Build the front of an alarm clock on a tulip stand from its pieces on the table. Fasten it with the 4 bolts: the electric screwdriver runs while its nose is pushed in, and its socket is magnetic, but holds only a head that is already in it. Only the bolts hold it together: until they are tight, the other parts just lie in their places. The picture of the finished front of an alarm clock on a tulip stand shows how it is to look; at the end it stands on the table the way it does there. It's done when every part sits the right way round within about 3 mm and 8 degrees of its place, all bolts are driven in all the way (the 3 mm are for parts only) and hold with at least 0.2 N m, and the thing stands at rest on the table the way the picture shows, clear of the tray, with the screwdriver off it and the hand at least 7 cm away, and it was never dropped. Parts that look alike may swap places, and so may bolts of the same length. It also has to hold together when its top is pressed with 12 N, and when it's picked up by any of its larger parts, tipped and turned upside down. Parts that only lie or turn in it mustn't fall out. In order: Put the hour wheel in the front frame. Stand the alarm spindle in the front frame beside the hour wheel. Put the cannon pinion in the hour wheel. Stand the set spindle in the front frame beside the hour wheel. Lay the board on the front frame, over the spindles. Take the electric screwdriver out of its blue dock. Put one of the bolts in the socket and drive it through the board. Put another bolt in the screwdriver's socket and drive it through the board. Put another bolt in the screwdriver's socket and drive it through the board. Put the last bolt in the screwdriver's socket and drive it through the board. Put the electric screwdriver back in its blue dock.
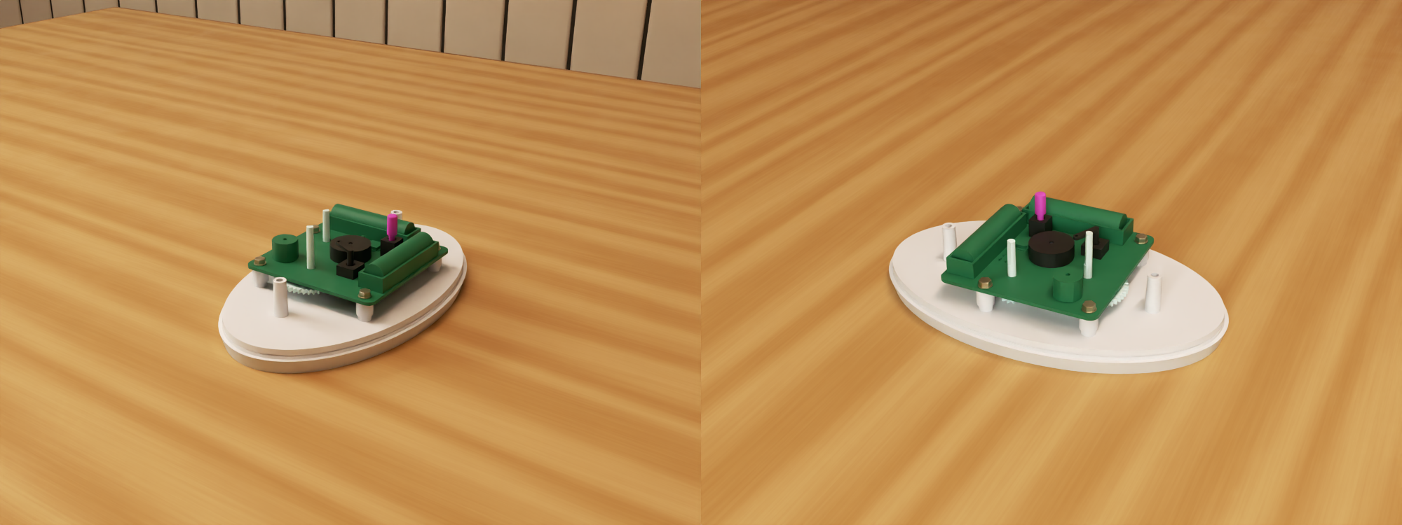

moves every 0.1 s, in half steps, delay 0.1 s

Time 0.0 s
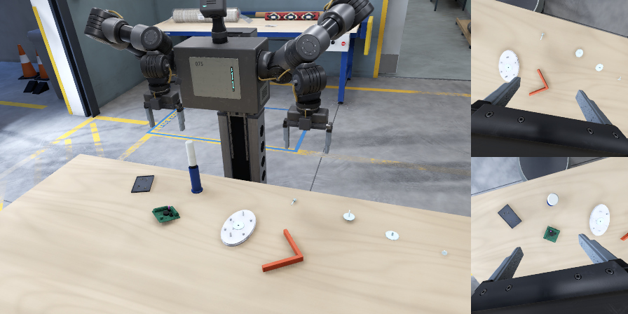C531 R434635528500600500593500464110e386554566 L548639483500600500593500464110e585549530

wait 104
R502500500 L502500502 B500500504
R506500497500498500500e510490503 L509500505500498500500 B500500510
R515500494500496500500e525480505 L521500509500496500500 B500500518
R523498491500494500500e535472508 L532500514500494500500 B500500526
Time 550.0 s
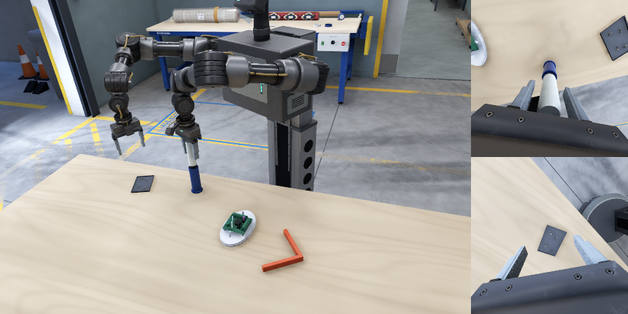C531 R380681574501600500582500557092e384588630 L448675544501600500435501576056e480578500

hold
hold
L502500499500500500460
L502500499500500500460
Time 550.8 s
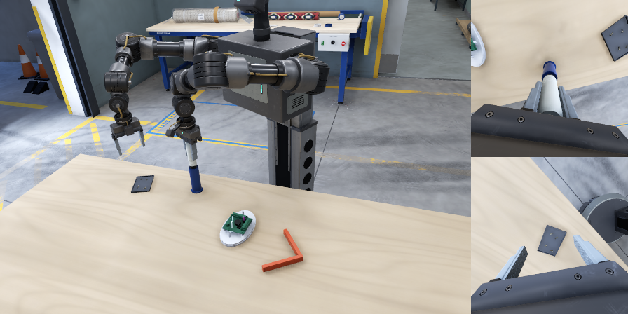C531 R380681574501600500582500557092e384588630 L448676544500600500435501576030e480579500

L500500500500500500490
hold
hold
hold
hold
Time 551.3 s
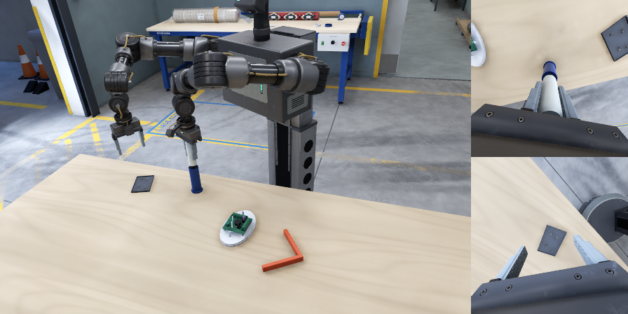C531 R381681574501600500582500557092e384588630 L448676544500600500435501576030e480579500

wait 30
L500498500
L500486500
L500470500
L500454500
L501442502
L503436500
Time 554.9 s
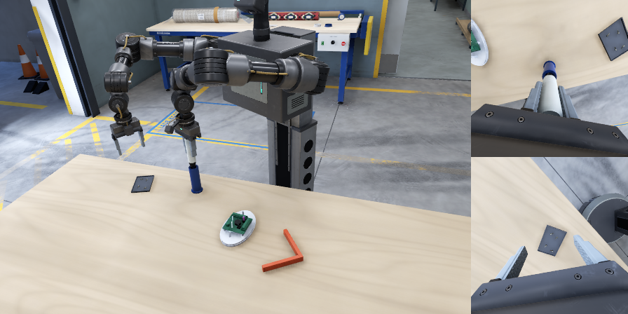C531 R380681574501600500582500557092e384588630 L448669544500600500435500576030e482573499

L500434500
L500436500
L500436500
L500436500
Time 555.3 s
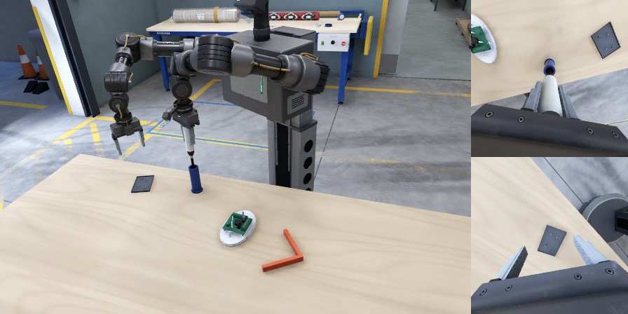C531 R380681574501600500582500557092e384588630 L448656544500600499435501576030e486564500

L500438500
L500446500
L500460500
L500474500
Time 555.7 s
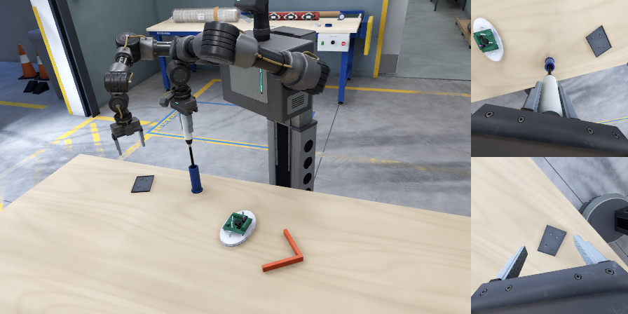C531 R381681574501600500582500557092e384588630 L448644544500600499435501576030e489557501

L500484500
hold
hold
hold
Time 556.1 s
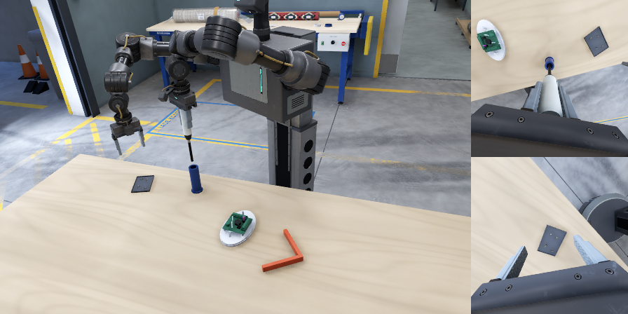C531 R380681574501600500582500557092e384588630 L448642544500600500435501576030e490556501

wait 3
R502498499 L502498499 B500500504
R503498488500498500500 L507498492500498500500 B500500515
R509498464500494500500 L516498481500492500500e517494483 B500500531
R518500438500488500500 L527498466501488502500 B500500547
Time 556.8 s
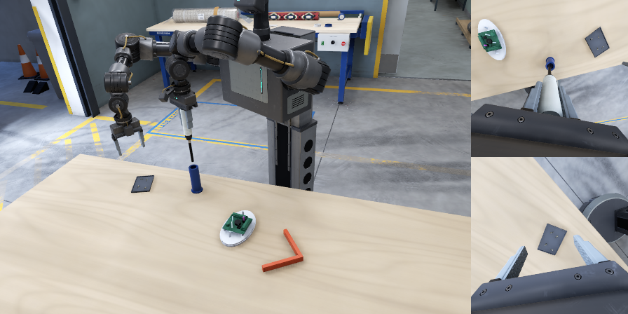C531 R381680568501600499580500560092e383588621 L450642541501600499432501574030e495556498

R525500426501486502500 L536498457501488502500 B500500559
R527498432501488502500 L535498462500488500500 B500500566
R524498453500490500500 L528498476500490500500 B500500569
R516498474 L518496491 B500500570
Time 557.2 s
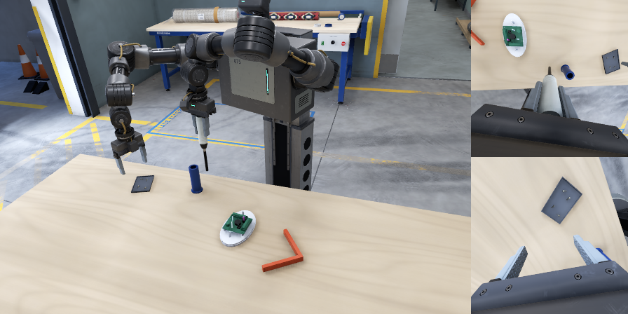C531 R397681529501600500561499579092e389589581 L470642521500600500415500553030e523556487

L509496501500498500500 B500500565
R496498506 L496498506499500498500 B500500556
R482500522500504500500 L482498510499504498500 B500500542
R467500540500510500500 L469498516500510500500 B500500528
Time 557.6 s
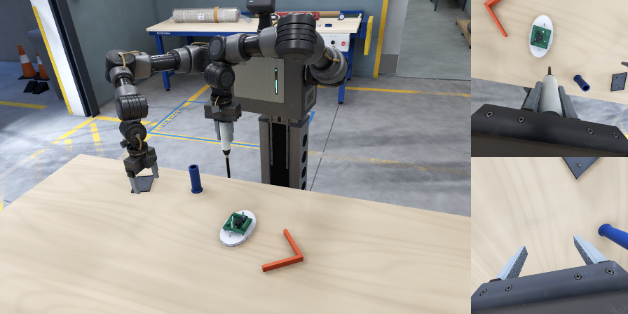C531 R414680504501600500544499590092e394589557 L487642511501600500407500536030e542556487

R455500556498512500500e462494550 L458498524500512500500
R453500559498512500500 L454498526498512500500
R462500551500512500500 L462498522498512500500
R476500534 L479498515
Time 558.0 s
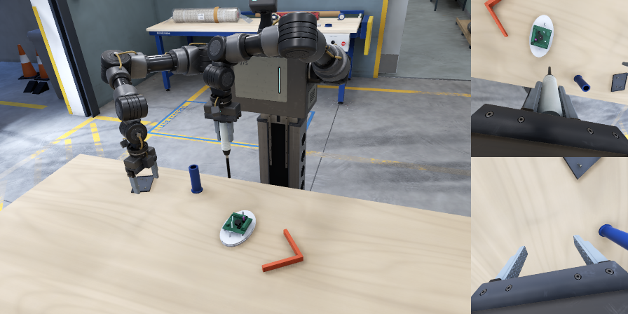C531 R408681511501600499549500587092e387588565 L482642513501600499408501540030e537556492

R491498514500504500500 L493498504
L500498500500502500500
hold
hold
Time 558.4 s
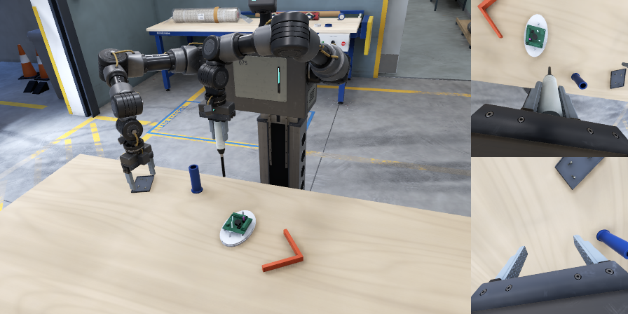C531 R406680514501600499551500586092e386588567 L480642514500600499410501543030e535556493

R498500502
hold
hold
hold
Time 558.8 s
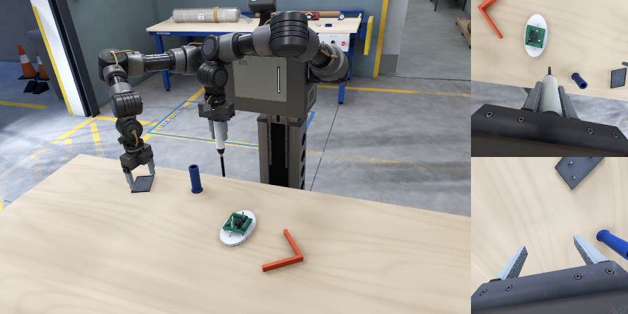C531 R406681514501600500551500586092e386588567 L480642515501600499410501543030e535556493

hold
hold
hold
hold
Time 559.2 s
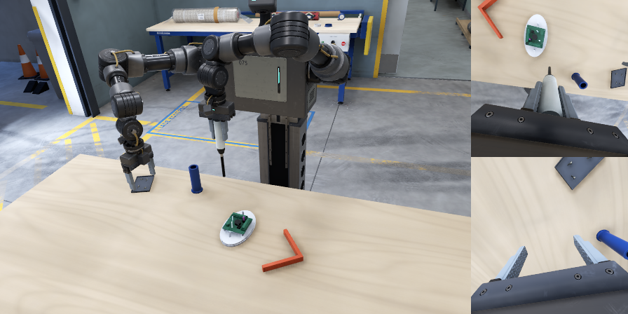C531 R406680514501600500551500586092e386588567 L480642515501600499410501543030e535556493

hold
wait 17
R501500504500498500460 L500500498
R496508521500484500460 L497504484
R489518545500468500460 L495512466
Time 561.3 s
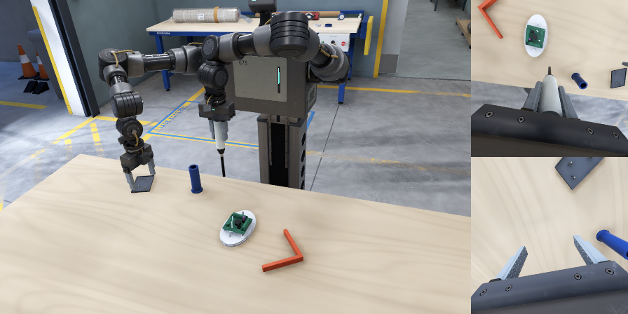C531 R406681515501600500550500587083e385589568 L480642514501600499410501543030e535556492

R483528567500452500460 L492518451
R480534580500442500460 L488522441
R478536589500434500463 L486524435
R478538590500432500500 L488526435
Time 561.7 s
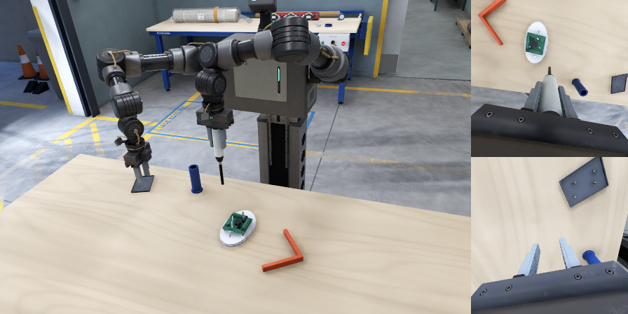C531 R402687529501600500516500599025e379592581 L478646504501600500410501543030e535560490

R478538590500432500500e473514575 L490522445500500502500
R479538592500432500500 L491516457
R481536592500432500500 L494510471
R480536590500434500500e480536588 L497504484
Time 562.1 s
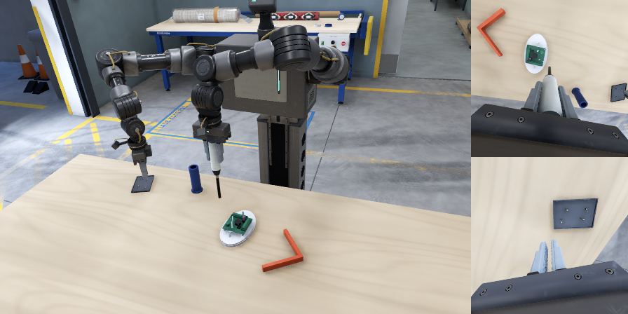C531 R398695547501600500468500595009e373596597 L475651493500600500410500543030e535564488

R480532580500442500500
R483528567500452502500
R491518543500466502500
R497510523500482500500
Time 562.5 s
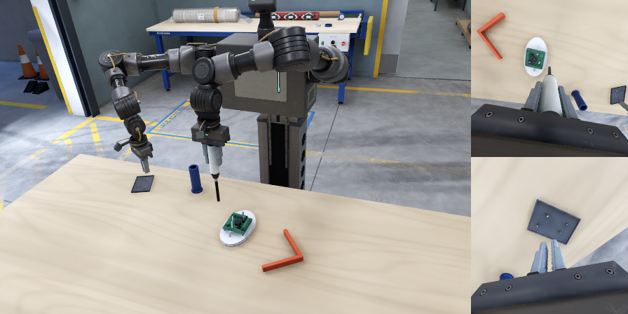C531 R394701563500600500434500575009e371601610 L475651492500600500410500543030e535564488

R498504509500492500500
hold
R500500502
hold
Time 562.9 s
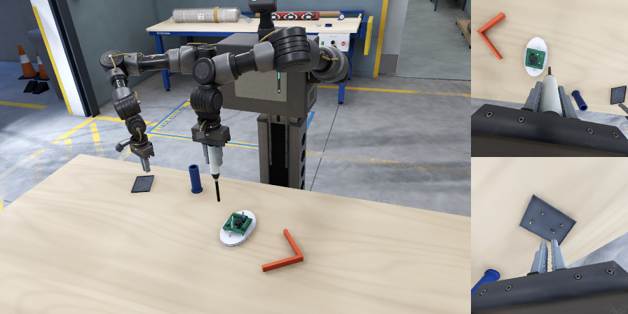C531 R394702565500600500430500571009e371601612 L475652492500600500410500543030e535564488

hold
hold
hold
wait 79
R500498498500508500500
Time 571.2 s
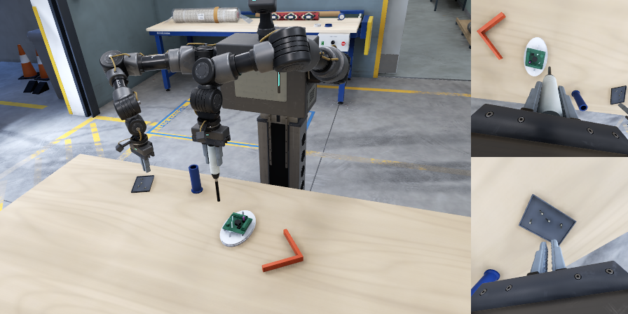C531 R394702565500600500430500572009e371601612 L475651492500600500410500543030e535564488

R497500497500524500500
R494502493500540500500
R494502491500554500500
R491502488500562500500
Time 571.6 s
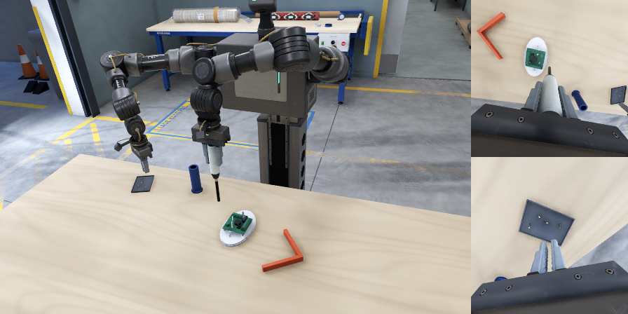C531 R393702564500600500451500587009e371602611 L475651492500600500410500543030e535564488

R491502488500568500500
R491502488500570500500e500498492
R493502487500570500500
R491502488500568500500
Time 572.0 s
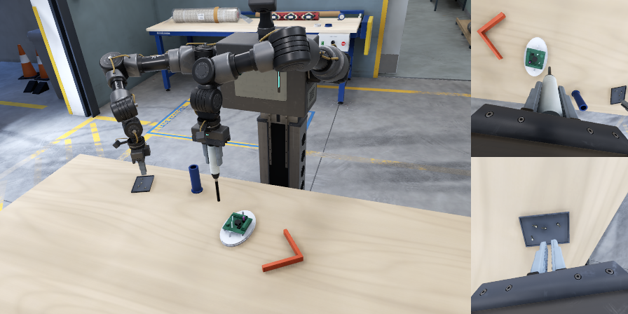C531 R391703561501600500498500600009e371602609 L475651492500600500410500543030e535563487

R492504490500568500500
R491502488498568500500
R492502490500568500500
R492502490500568500500e501498487
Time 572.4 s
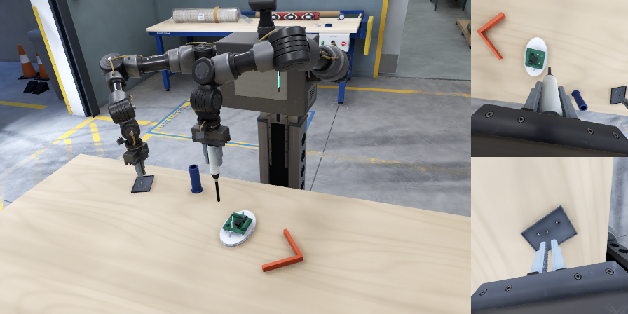C531 R389704559501600500546500589009e371604608 L475652492500600500410500543030e535564487

R491502488500568500500 Le501500506
R493502487500568500500e500502490
R492502490500568500500
R491498488500568500500
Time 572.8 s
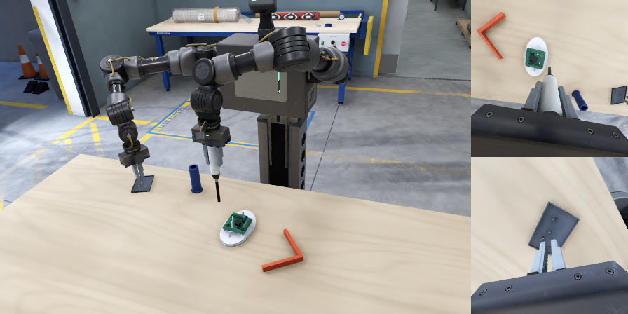C531 R387704556500600500583500556009e372604606 L475651492500600500410500543030e535564488

R494502489500568500500
R491502488500568502500
R492504490500568500500
R492504490500568500500e502502489
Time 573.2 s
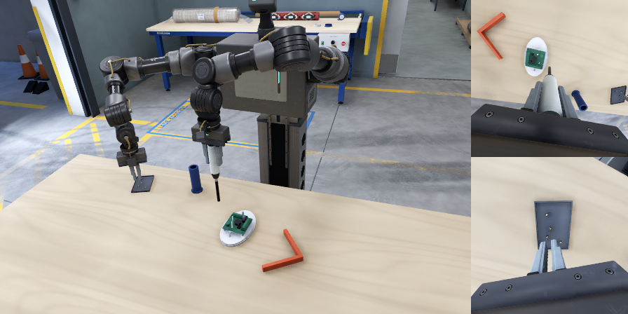C531 R386705553500600500599500511009e372606605 L475651492500600500410500543030e535564488

R492506490500566500500
R494508489500556500500
R497512495500540500500
R497510497500524500500
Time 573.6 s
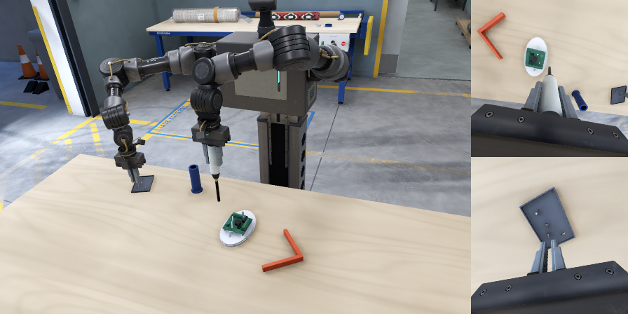C531 R384707552500600500596500472009e372607603 L475652492500600500410500543030e535563488

R498508498500512500500
R500504500500506500500
R500502500
hold
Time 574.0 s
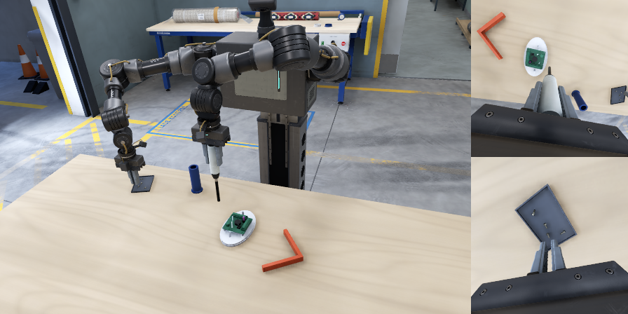C531 R384708551500600500594500466009e372608602 L475651492500600500410500543030e535563488

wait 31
R500506500
R500514500
R502522500
R502524500
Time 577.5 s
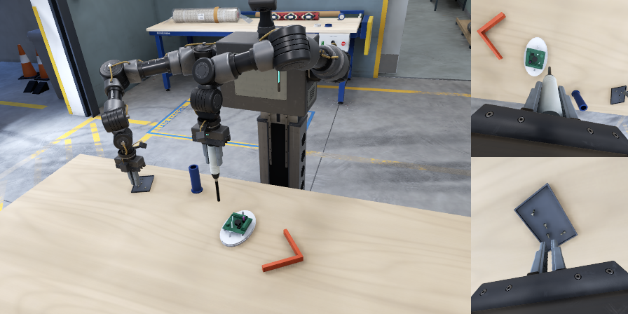C531 R384710551500600500594500466009e373609601 L475651492500600500410500543030e535563488

R502522502
R500516500498500500500
R500512500
R500510500
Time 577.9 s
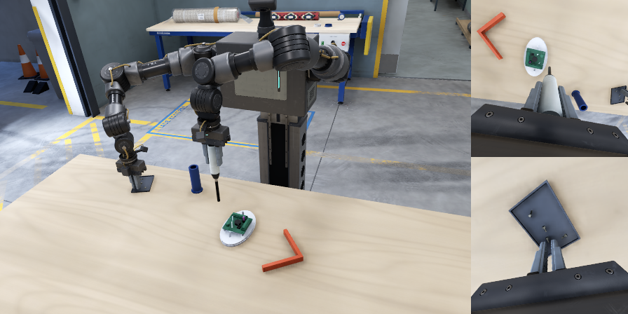C531 R384714551500600500594500466009e373611601 L475651492500600500410500543030e535563488

hold
hold
R500502500500500500503
R500502500500500500503
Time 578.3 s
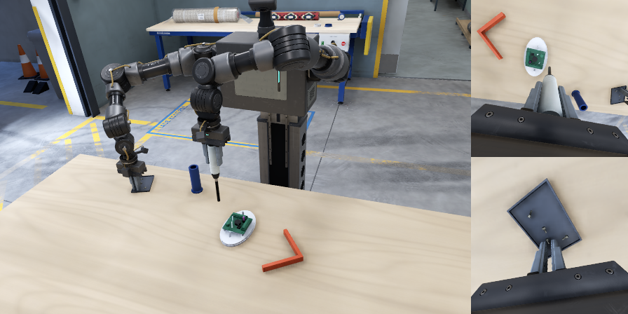C531 R384715551500600500594500466009e373612601 L475651492500600500410500543030e535563488

R502502500500500500496
hold
hold
R500502502
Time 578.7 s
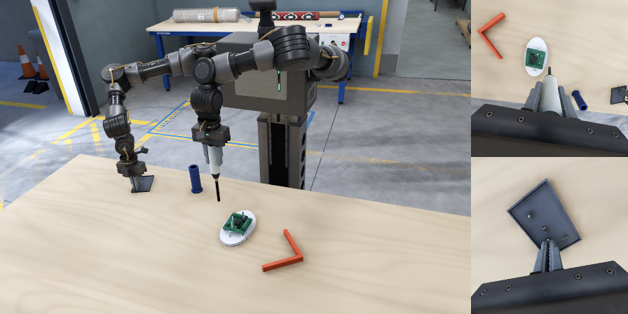C531 R384715551500600500594500466003e373612601 L475651492500600500410500543030e535563488

R501502506
hold
R504502507
hold
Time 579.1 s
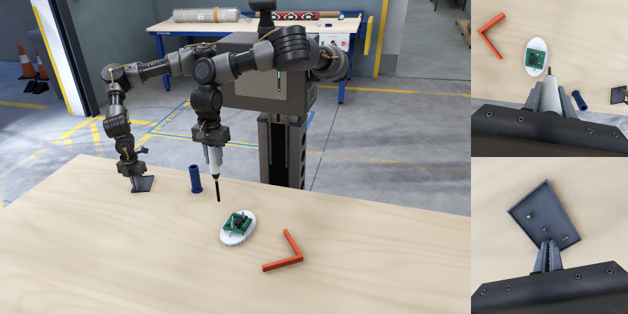C531 R384715551500600499594500466003e373612601 L475652492500600500410500543030e535563488

R501502506500498500495
hold
R501502504
hold
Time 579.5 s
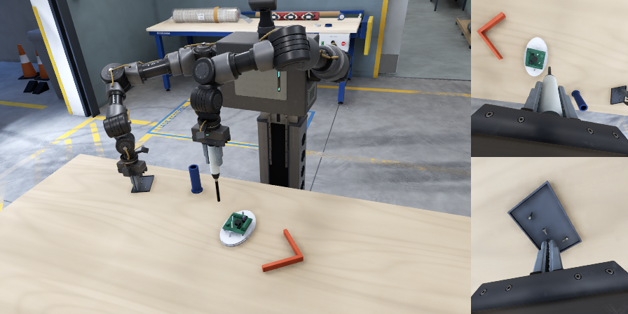C531 R384715552500600499594500466002e373612602 L475651492500600500410500543030e535563488

hold
hold
hold
hold
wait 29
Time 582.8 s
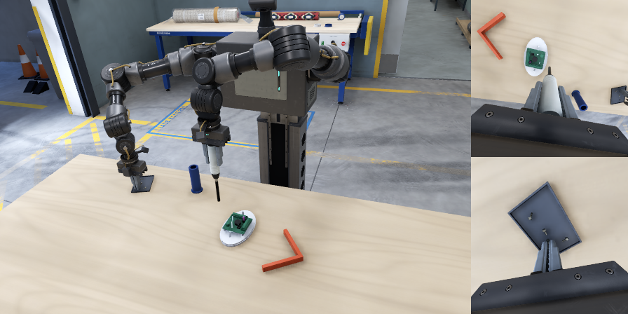C531 R384715552500600499594500466002e373612602 L475651492500600500410500543030e535563488

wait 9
R500500502
R502488500500496500500
R507474496500490498500
R519468486496472493500
R532472479492454490500
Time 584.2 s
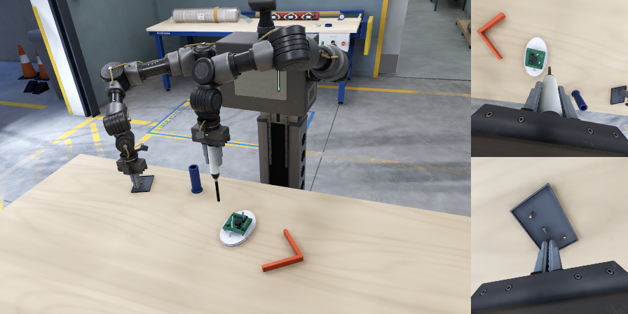C531 R386711551502600498597498475002e372610602 L475651492500600500410500543030e535563488

R545480470486434484500e500488498
R556486464482418481500
R563492458476410483500
R565494458470408484500
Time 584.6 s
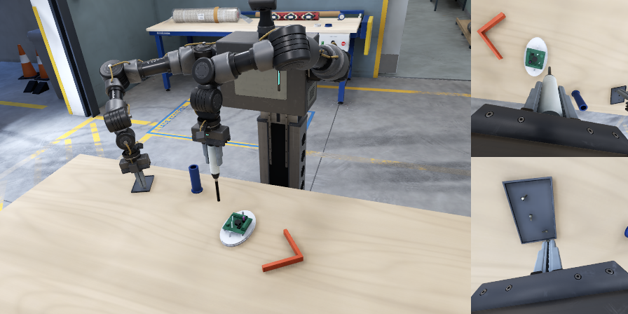C531 R397708544516598491594487530002e373609601 L475651492500600500410500543030e535563487

R563492460467408487500e502502489
R563490458463408487500
R563490458459410490500
R565492458455412491500
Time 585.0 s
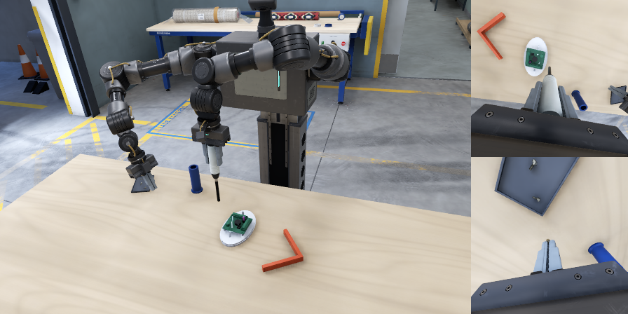C531 R410706535534593483555495583002e373610599 L475651492500600500410500543030e535563487

R565492458450412494500e505508483
R563492458446416495500
R563490458442418498500
R563490458440420498500
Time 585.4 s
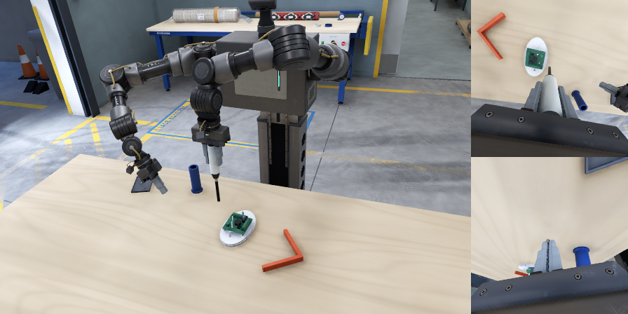C531 R423705526550583476498529596002e374612594 L475652492500600500410500543030e535563487

R563488458437424501500
R563490458433426502500e509516474
R561490459429430505500
R561490459426434506500
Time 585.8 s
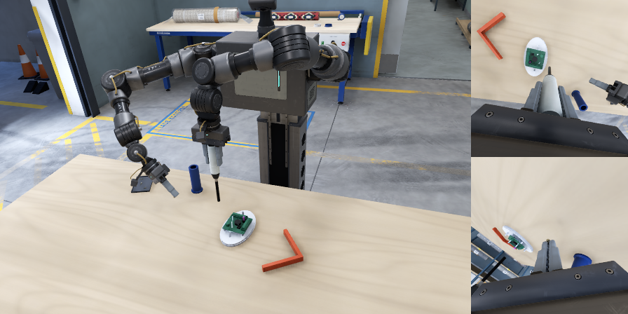C531 R436703517564571470453566558002e376616589 L475652492500600500410500543030e535563488

R563488460424436506500
R563488460422440508500
R559488461418446509500e518524468
R559488461416448510500
